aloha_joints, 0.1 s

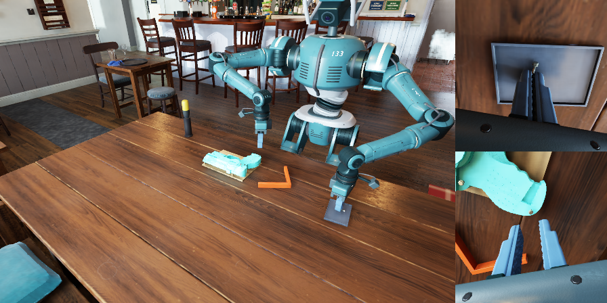R joints 90 40 -110 118 -101 72 140, 369 -135 871, 1 0 -100, -87 -50 -1, 21. L joints 58 46 -79 89 -112 77 -51, 469 255 775, 0 0 -100, 100 -6 0, 2. Torso joints 406. Base. Camera 1279 373 1443, -69 -52 -51, -59 80 -3
[1.004, 0.805, -1.385, 1.546, -1.958, 1.337, -0.883, 0.02, 1.569, 0.696, -1.924, 2.068, -1.756, 1.253, 2.449, 0.19, 0.406, 0.000, 0.000, 0.000]

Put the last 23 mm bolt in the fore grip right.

[1.017, 0.816, -1.379, 1.572, -1.949, 1.358, -0.869, 0.00, 1.577, 0.702, -1.920, 2.086, -1.775, 1.246, 2.439, 0.22, 0.406, 0.000, 0.000, 0.000]
